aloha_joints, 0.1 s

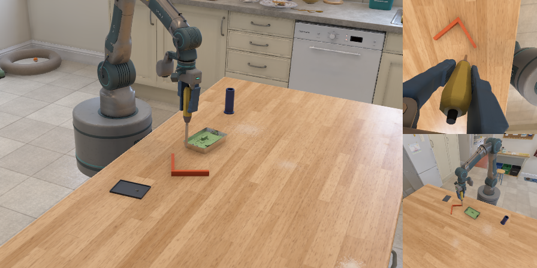R joints 24 10 108 -2 62 -91, 449 -192 200, -1 -2 -100, -93 37 0, 30. Torso joints 30. Base. Camera 1199 -1686 914, -37 82 -44, 90 43 3
[0.416, 0.171, 1.884, -0.028, 1.081, -1.591, 0.34, 0.030, 0.000, 0.000, 0.000]

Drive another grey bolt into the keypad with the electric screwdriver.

[0.303, 0.156, 1.900, -0.009, 1.078, -1.496, 0.23, 0.030, 0.000, 0.000, 0.000]
